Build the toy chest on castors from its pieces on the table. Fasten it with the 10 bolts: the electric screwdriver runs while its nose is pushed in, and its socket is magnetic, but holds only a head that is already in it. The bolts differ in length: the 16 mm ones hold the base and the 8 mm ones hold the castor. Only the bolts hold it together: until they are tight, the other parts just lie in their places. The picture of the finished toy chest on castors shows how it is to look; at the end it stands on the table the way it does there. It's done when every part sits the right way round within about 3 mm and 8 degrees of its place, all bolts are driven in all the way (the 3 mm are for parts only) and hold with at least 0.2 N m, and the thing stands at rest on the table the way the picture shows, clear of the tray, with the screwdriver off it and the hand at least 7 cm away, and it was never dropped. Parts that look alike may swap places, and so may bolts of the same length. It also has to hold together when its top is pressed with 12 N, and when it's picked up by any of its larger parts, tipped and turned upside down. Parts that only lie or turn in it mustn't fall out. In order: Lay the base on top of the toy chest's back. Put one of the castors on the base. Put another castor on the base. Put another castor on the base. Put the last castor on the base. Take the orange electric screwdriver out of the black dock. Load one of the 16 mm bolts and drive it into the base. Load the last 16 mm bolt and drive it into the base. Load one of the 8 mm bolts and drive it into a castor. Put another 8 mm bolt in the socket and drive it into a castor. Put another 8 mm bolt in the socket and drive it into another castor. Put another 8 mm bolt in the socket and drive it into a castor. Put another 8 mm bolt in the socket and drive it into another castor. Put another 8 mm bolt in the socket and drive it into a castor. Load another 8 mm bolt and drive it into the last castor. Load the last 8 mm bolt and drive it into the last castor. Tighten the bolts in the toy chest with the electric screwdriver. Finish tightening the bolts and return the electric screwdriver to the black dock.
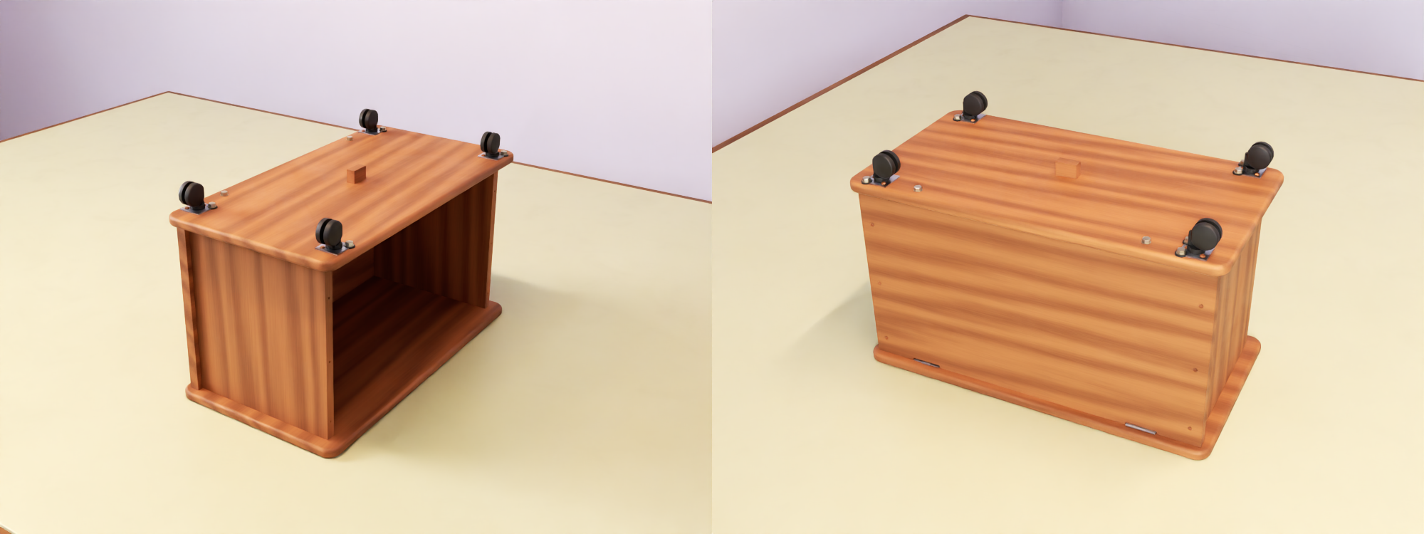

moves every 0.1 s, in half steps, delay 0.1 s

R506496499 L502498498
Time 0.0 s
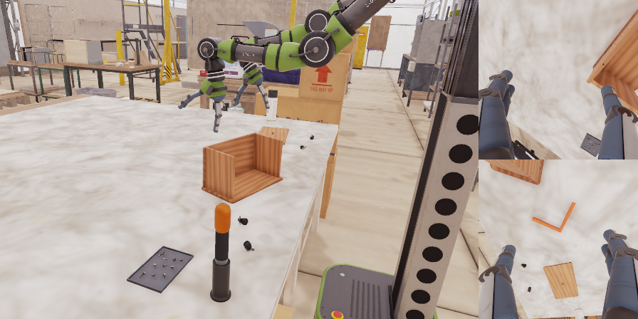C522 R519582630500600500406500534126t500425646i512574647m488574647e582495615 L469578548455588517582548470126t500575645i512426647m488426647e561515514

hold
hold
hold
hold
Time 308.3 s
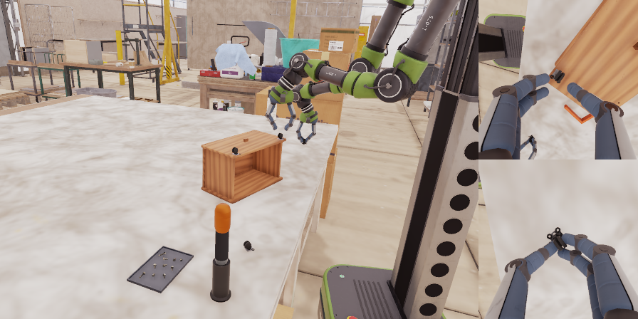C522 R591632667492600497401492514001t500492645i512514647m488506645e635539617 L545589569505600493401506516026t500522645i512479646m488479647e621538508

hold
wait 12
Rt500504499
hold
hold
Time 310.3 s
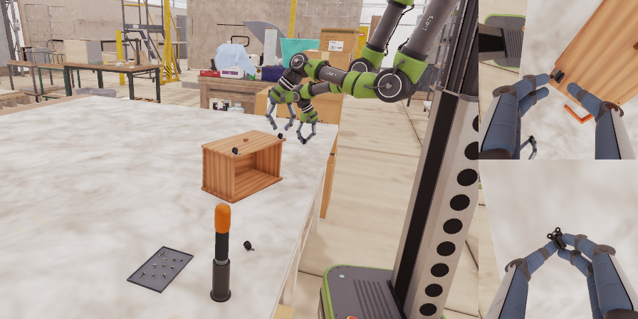C522 R591632667492600497401492514001t500491646i512513647m488506645e635539617 L545589569505600493401506516026t500522645i512479646m488479647e621538508

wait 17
Rm500500501
hold
hold
Rm500500499
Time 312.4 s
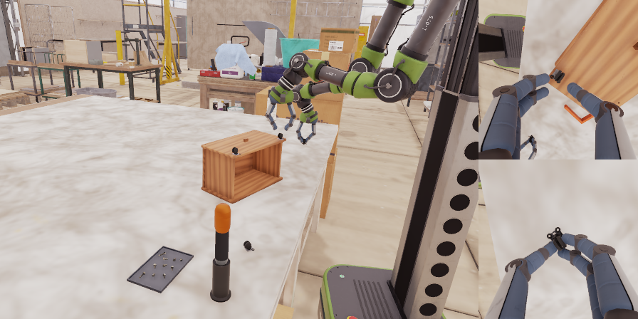C522 R591632667492600497401492514001t500491646i512513647m488506646e635539617 L545589569505600493401506516026t500522645i512479646m488479647e621538508

hold
hold
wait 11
R499496496500498500500 L502496498
R494492489500492500500 L500490498
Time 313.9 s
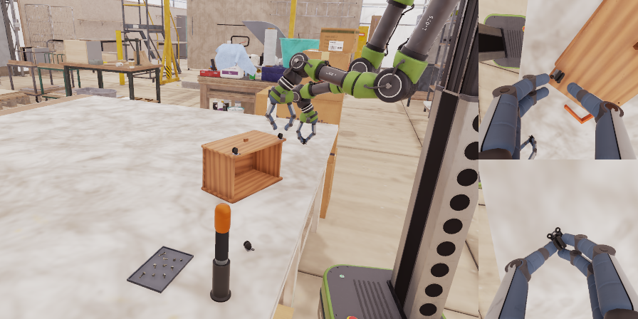C522 R591632667492600497401492514001t500491646i512513647m488506645e635539617 L545589569505600493401506516026t500522645i512479646m488479647e621538508

R482484476500484500500 L503482493
R463474460500470500500 L515476476
R444462444500456500500 L532478453
R429448427498446500500 L556492423
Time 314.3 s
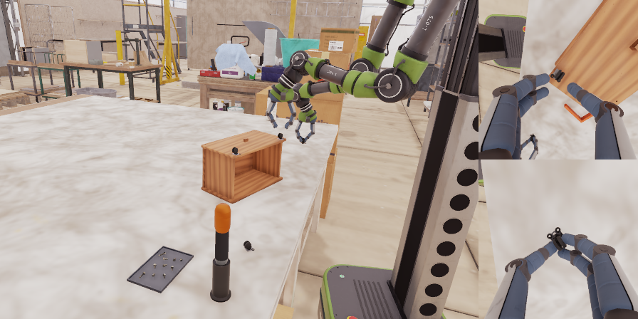C522 R588630664492600496400492506001t500491646i512513647m488506645e635539615 L546587568505600493401506516026t500522645i512479646m488479647e621539508

R423440416498438498500 L570506402
R420440409498436500500 L576514394
R418444409498434500500 L567514405
R418448409498436500500 L553512429500500500500
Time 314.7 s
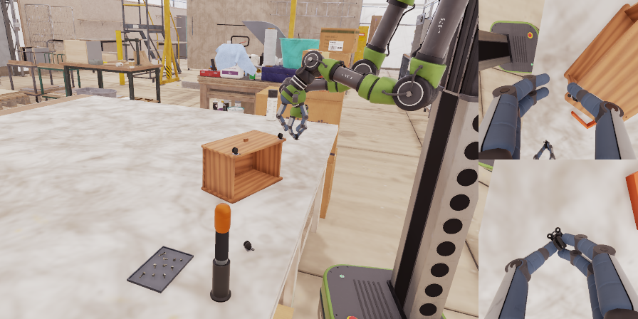C522 R575621651495600493404493472001t500491646i512513647m488506645e633540610 L555587553505600493401506516026t500522645i512479646m488479647e633542496

R418448409498436500500 L535510456
R420446409498434500500 L519508477
R421446411496434499500 L508504491
R422446409496434499500
